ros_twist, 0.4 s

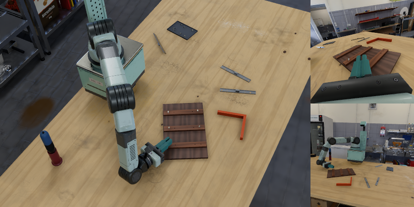R 402 -191 55, 24 97 -8, 97 -24 0, 5. Camera 917 -1001 1465, -37 53 -77, 86 51 -6

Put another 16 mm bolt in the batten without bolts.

twist: {linear: {x: 0.000, y: 0.000, z: -0.010}, angular: {x: 0.00, y: 0.00, z: 0.00}}
gripper: {position: 0.003}
